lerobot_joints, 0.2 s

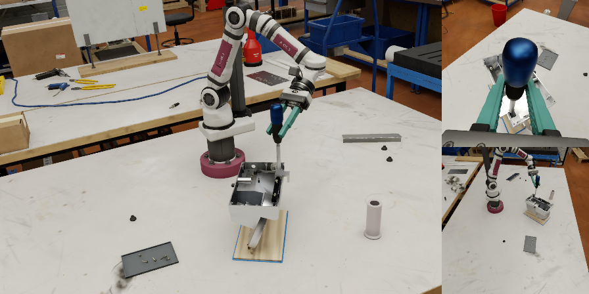R joints -36 19 107 -87 93 -82, 393 30 297, 38 -76 -53, -89 -45 -1, 30. Camera 1382 -471 818, -85 29 -45, 37 92 -10
{"j1.pos": -35.6, "j2.pos": 18.6, "j3.pos": 107.5, "j4.pos": -87.0, "j5.pos": 93.5, "j6.pos": -82.0, "grip.pos": 37}

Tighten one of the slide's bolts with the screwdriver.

{"j1.pos": -35.5, "j2.pos": 18.1, "j3.pos": 106.9, "j4.pos": -86.9, "j5.pos": 94.4, "j6.pos": -83.9, "grip.pos": 0}
